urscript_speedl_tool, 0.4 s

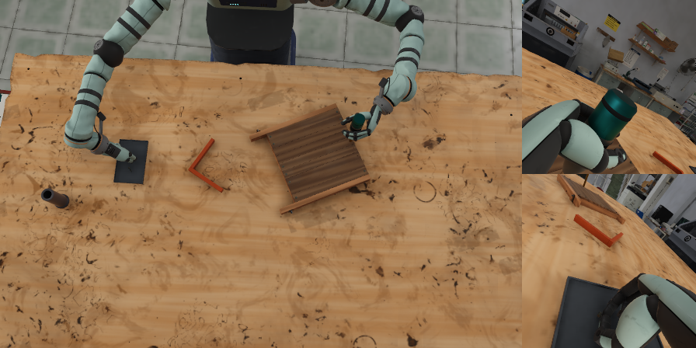R -423 1459 439, 12 98 17, 82 0 -57, 0, tips 15 30 90, 16 41 91, 6 37 58. L 260 1297 478, -97 24 -8, -10 -6 99, 15, tips 13 -26 104, 20 -53 106, 6 -53 105. Base. Camera 1466, 1 97 25, 100 -1 0

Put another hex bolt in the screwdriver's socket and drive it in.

speedl(in_tool([0.000, 0.000, 0.000, 0.00, 0.00, 0.00]), a=5) # right
rq_move(253) # right
set_thumb([0.000, 0.000, 0.000]) # right
set_index([0.000, 0.000, 0.000]) # right
set_middle([0.000, 0.000, 0.000]) # right
speedl(in_tool([-0.014, -0.004, -0.002, 0.04, -0.28, 0.07]), a=5) # left
rq_move(210) # left
set_thumb([0.000, 0.000, 0.000]) # left
set_index([0.000, 0.000, 0.000]) # left
set_middle([0.000, 0.000, 0.000]) # left
set_base([0.000, 0.000, 0.000])
